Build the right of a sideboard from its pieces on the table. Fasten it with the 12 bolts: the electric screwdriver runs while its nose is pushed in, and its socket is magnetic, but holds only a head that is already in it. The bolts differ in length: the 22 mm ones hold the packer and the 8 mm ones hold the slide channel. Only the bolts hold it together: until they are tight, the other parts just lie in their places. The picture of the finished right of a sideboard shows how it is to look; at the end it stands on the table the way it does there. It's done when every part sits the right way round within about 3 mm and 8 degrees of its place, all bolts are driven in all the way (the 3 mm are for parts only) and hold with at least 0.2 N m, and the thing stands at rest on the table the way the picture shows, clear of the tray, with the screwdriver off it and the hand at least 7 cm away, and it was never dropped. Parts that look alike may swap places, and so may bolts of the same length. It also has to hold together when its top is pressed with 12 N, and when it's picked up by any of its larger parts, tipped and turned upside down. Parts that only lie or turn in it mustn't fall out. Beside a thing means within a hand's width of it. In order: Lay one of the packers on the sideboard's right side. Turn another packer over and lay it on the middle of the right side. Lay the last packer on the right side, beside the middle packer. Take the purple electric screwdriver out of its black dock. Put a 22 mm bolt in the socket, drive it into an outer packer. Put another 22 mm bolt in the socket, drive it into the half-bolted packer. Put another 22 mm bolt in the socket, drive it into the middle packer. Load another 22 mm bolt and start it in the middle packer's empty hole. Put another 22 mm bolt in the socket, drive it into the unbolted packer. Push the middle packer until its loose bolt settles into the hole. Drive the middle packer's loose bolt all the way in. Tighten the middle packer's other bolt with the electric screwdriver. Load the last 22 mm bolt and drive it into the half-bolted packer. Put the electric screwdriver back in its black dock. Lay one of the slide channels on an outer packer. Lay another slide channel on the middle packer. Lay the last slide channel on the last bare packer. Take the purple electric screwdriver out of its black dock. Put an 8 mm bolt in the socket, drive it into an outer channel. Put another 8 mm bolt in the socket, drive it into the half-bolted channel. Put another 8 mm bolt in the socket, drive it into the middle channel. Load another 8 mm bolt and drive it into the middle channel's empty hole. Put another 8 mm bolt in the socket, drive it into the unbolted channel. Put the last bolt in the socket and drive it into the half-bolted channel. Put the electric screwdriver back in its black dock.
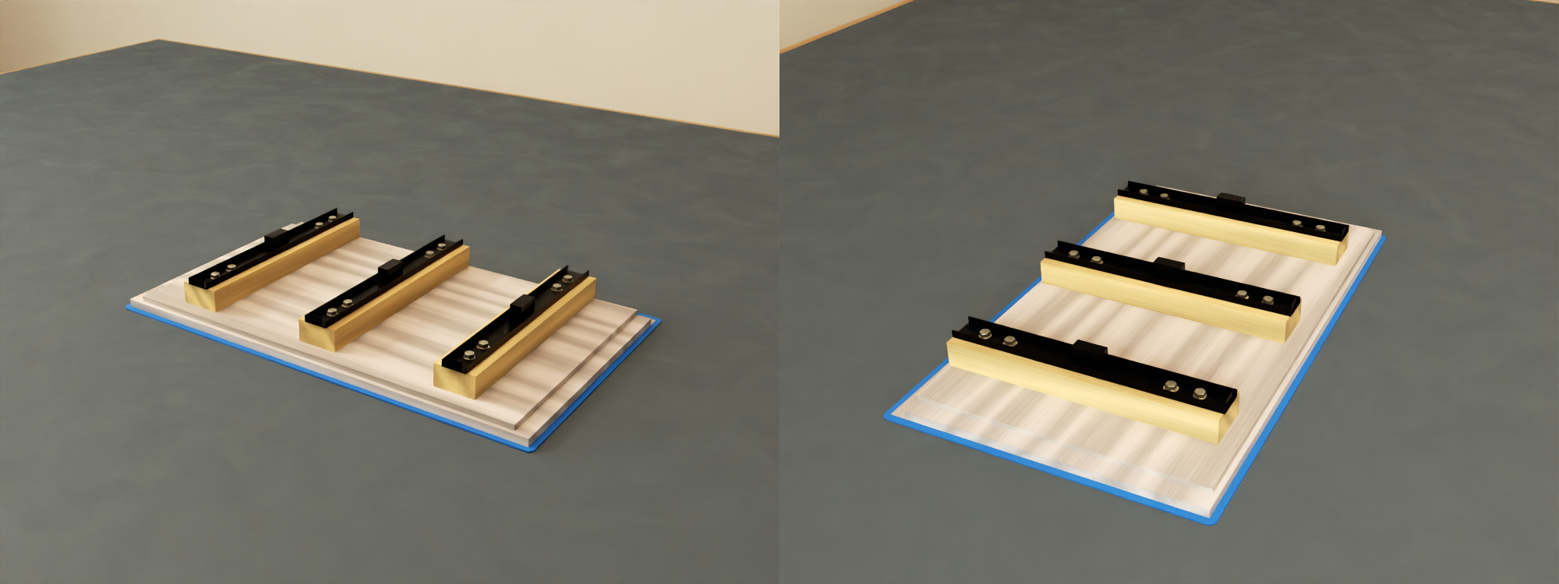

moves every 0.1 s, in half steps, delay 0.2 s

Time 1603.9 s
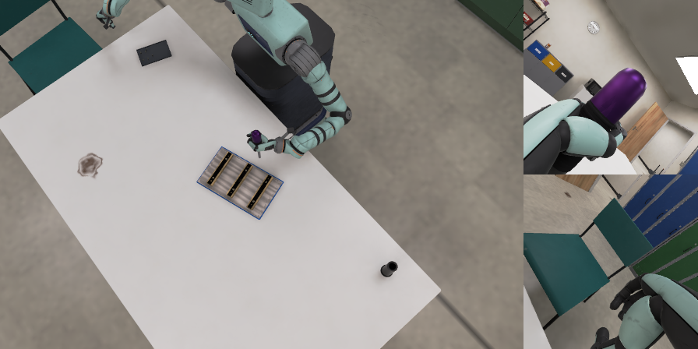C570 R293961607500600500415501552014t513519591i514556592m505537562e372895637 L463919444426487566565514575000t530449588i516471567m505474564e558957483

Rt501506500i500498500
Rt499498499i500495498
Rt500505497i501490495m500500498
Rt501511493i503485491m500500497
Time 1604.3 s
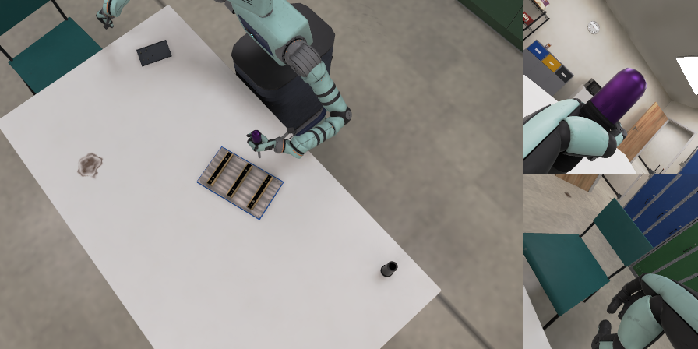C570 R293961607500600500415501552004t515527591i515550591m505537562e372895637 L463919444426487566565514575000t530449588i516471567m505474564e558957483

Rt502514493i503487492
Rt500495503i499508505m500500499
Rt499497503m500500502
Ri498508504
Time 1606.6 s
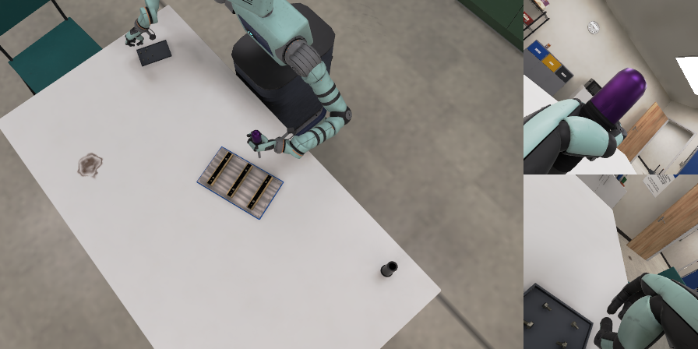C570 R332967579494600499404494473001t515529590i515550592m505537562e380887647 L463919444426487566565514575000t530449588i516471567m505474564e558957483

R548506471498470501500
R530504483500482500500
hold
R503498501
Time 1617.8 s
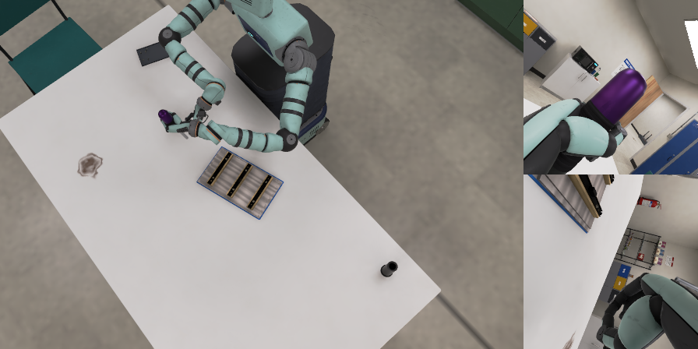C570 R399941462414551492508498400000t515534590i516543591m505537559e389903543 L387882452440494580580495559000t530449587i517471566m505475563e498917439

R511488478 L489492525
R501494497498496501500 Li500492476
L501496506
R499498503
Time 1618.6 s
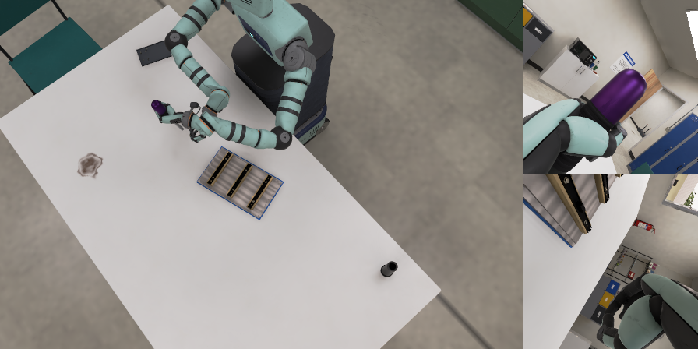C570 R403938452412545483519500402000t515534590i516543591m505537559e392901540 L383881458442495581582493558000t530449587i516471566m504475563e495915440

hold
Lm501489482
hold
hold
hold
hold
Lm500489482
hold
Li501492476
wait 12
Lm500489483
hold
hold
hold
hold
hold
hold
hold
hold
hold
hold
hold
Li500492476
hold
hold
hold
hold
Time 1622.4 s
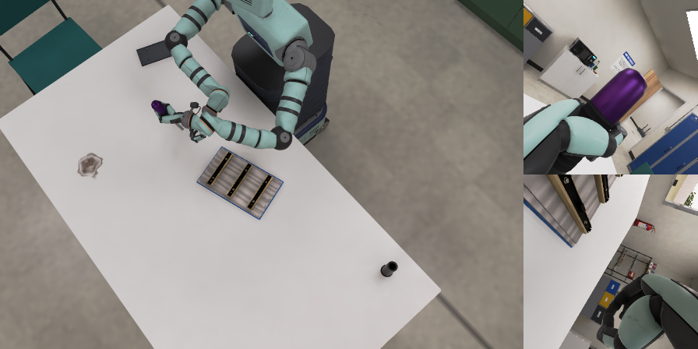C570 R403938452412545483519500402000t515534590i516543591m505537559e392901540 L383881458442495581582493558000t530449587i516471566m505474564e495915440

hold
hold
hold
hold
hold
hold
hold
hold
Li501492476
hold
hold
hold
hold
hold
hold
hold
hold
Lm501489482
hold
hold
hold
hold
hold
Lm500489482
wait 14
Lm500489482
Li500492476
hold
hold
hold
hold
hold
hold
hold
hold
hold
hold
hold
hold
Li501492476
hold
Li501492475
Li501492476
hold
hold
hold
hold
hold
hold
hold
hold
Li500492476
L499514494504494495500
L496542477513486490500
L497554470517482490500
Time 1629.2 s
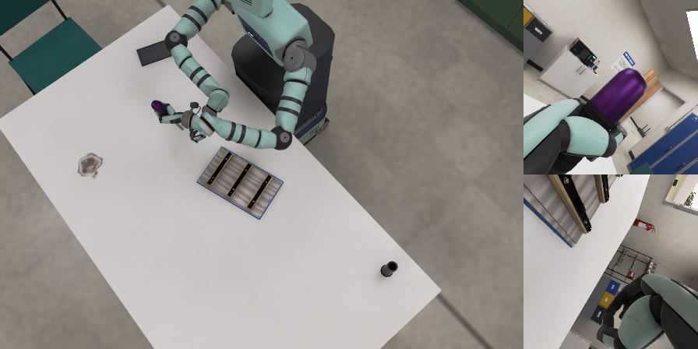C570 R403938452412545483519500402000t515534590i516543591m505537559e392901540 L383881458442495581582493558000t530449587i516471566m505474564e495915440

L497552474516482488500
L499542487511486491500
L504530500
L507514508
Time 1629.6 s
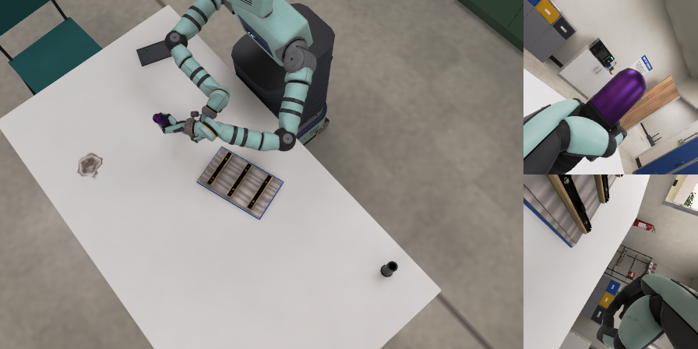C570 R403938452412545483519500402000t515534590i516543591m505537559e392901540 L382894451431490572572479566000t530449587i516471566m505474564e500919440

L504500507499500498500
hold
hold
Li501492476
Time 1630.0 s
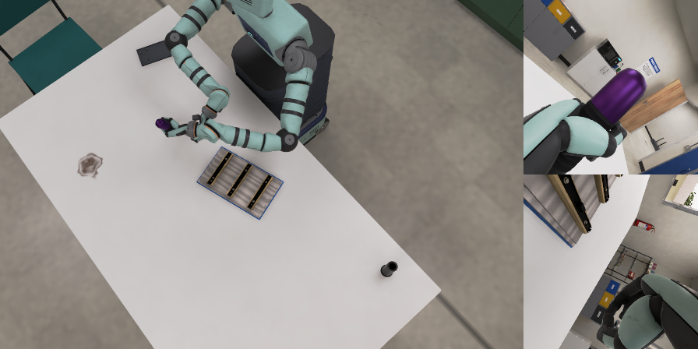C570 R403938452412545483519500402000t515534590i516543591m505537559e392901540 L383897451430489571571477567000t530448587i516471566m505474564e501920440

hold
hold
hold
hold
hold
hold
hold
hold
hold
hold
Lm500489483
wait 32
Li500492476
hold
Lm501489482
hold
hold
hold
hold
hold
hold
Li501492476m500489482
hold
hold
hold
hold
L501496506
L503502505
L505504504
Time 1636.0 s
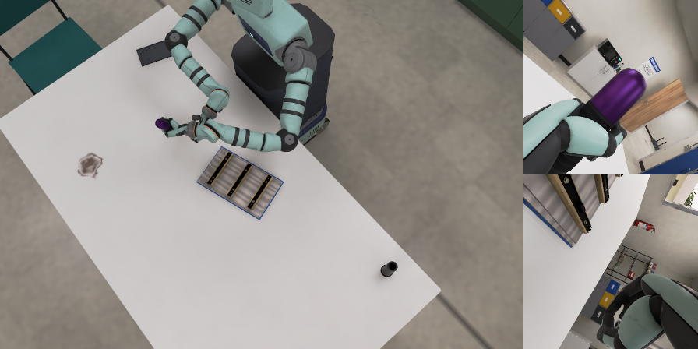C570 R403938452412545483519500402000t515534590i516543591m505537559e392901540 L383898451430489571571477567000t530448587i516471566m505474564e501920440

hold
hold
R500494504
hold
hold
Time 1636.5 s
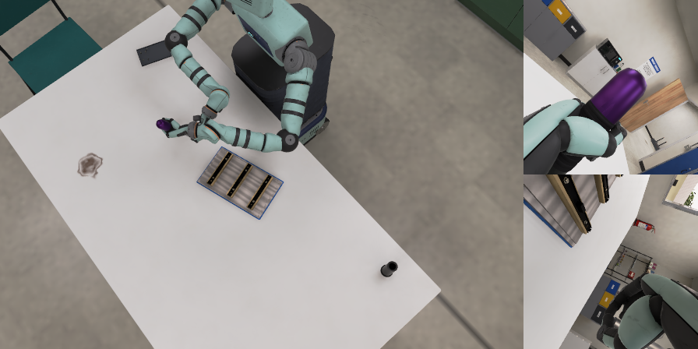C570 R403938452412545483519500402000t515534590i516543591m505537559e392901540 L383899451430489571571477567000t530448587i516471566m505474564e501921440

hold
hold
hold
hold
hold
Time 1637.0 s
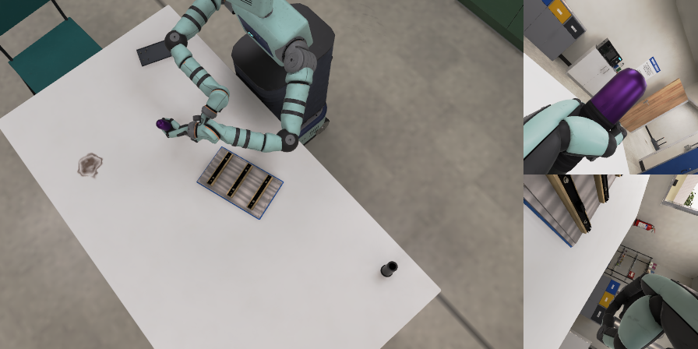C570 R403938453412545483519500402000t515534590i516543591m505537559e392901540 L383899451430489571571477567000t530448587i516471566m505474564e501921440

hold
hold
Lm500489482
hold
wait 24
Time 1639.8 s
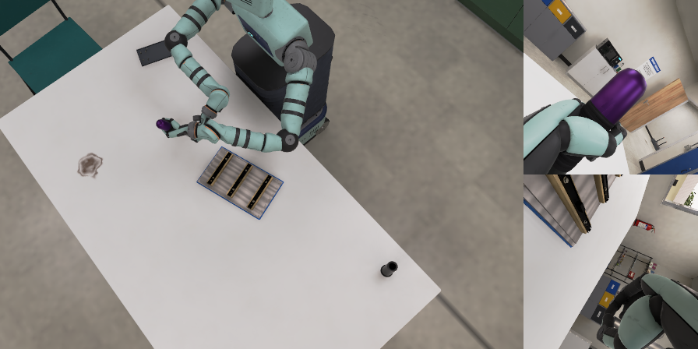C570 R403938453412545483519500402000t515534590i516543591m505537559e392901540 L383899451430489571571477567000t530448587i516471566m505474564e501921440

Lm500489483
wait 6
L502496508
L501498511
L502498508
L503498505i500492476
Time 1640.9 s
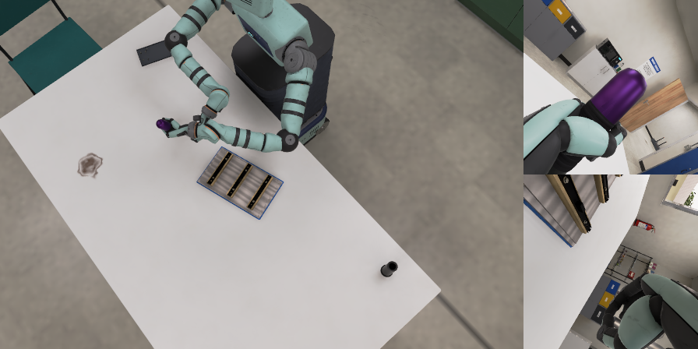C570 R403938453412545483519500402000t515534590i516543591m505537559e392901540 L383899451430489571571477566000t530448587i516471566m505474564e501921440

L502498503
hold
R502498503i500499499
Re502494496
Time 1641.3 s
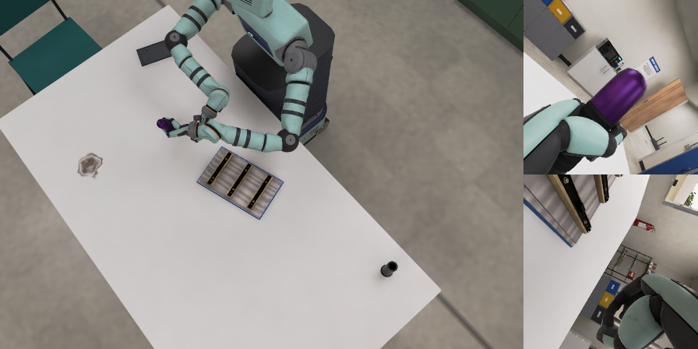C570 R403938453412545483519500402000t515534590i516543592m505537559e392901540 L383899451430489571571477566000t530448587i516471566m504474564e502922440

hold
R499496503
hold
Li501492476
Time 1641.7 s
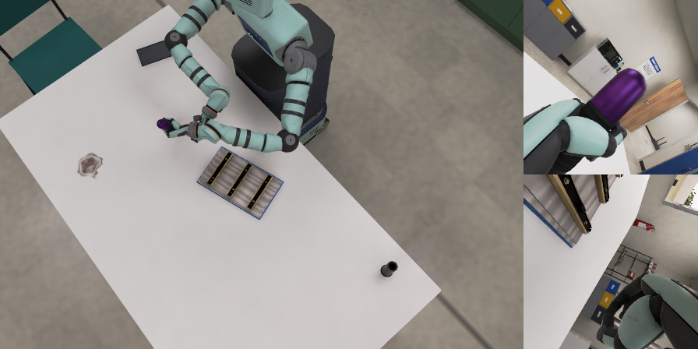C570 R403938453412545483519500402000t515534590i516543591m506537559e392900540 L383900451430490571571477566000t530448587i516471566m504474564e502922440

hold
Lt498489493
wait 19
Lm501489482
hold
hold
hold
hold
hold
Lm500489482
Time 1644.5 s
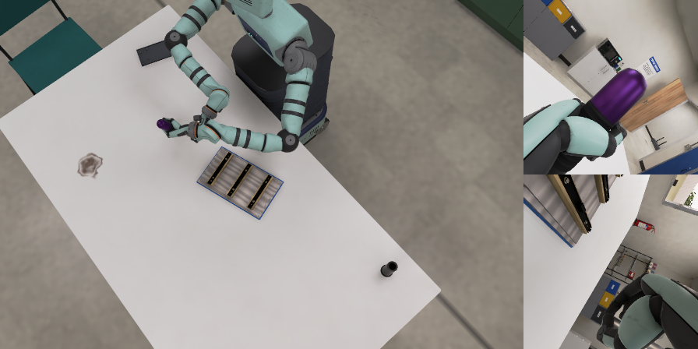C570 R403938452412545483519500402000t515534590i516543591m506537559e392900540 L383900451430490571571477566000t530448587i516471566m505474564e502922440

hold
hold
hold
hold
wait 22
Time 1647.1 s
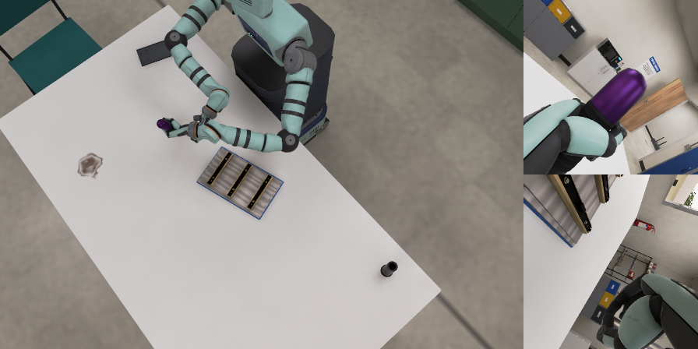C570 R403938452412545483519500402000t515534590i516543592m506537559e392900540 L383900451430490571571477566000t530448587i516471566m505474564e502922440

hold
Ri500499500
hold
hold
hold
hold
hold
Lm500489483
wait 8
Rt500501500
Rt500499500i500501500
Rt500498500i500502500
Rt500497500i500503500
Rt500497500i499503500
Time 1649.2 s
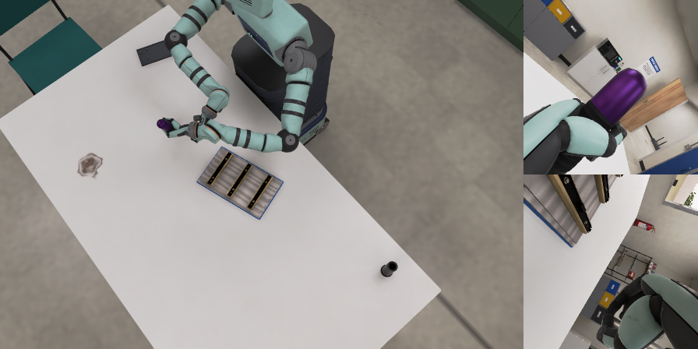C570 R403938452412545483519500402000t515534590i516544592m506537559e392900540 L383900451430489571571477566000t530448587i516471566m505474564e502922440

Rt500496500i499505500m500500501
Rm500500502
hold
Rm500500502
